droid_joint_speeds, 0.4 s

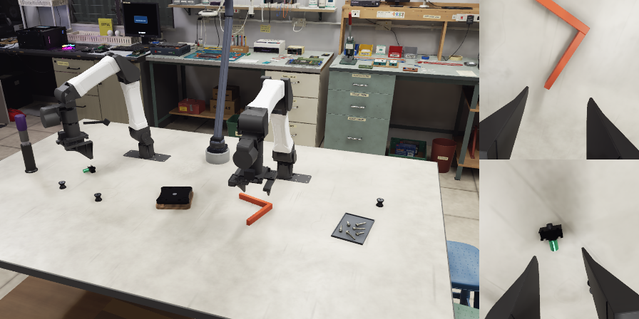R joints -30 6 108 67 90 0, 275 -425 81, -1 1 -100, 50 87 0, 56. L joints 1 26 75 80 89 3, 397 293 109, -3 -1 -100, -4 100 -1, 75. Camera 1578 655 777, -86 -30 -41, -33 94 -1

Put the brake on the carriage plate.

[-0.11, -0.06, 0.28, -0.20, 0.01, 0.00, 0.25, 0.00, 0.00, 0.00, 0.00, 0.00, 0.00, 0.00]
